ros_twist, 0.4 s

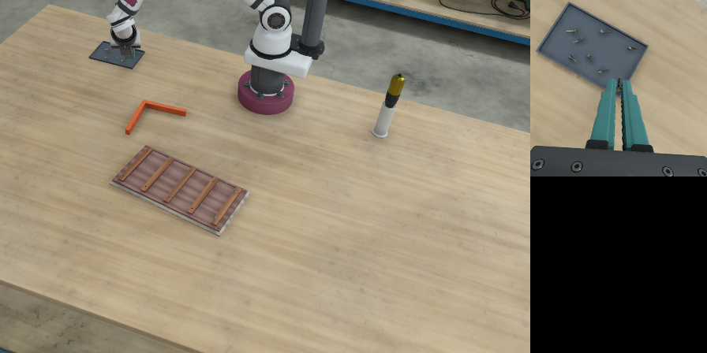R 40 -432 808, -48 -25 -84, -45 89 -1, 6. Camera 1196 291 1781, -65 -14 -75, -31 95 9

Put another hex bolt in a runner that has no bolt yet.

twist: {linear: {x: 0.183, y: 0.131, z: 0.045}, angular: {x: 0.22, y: -0.42, z: 0.14}}
gripper: {position: 0.000}
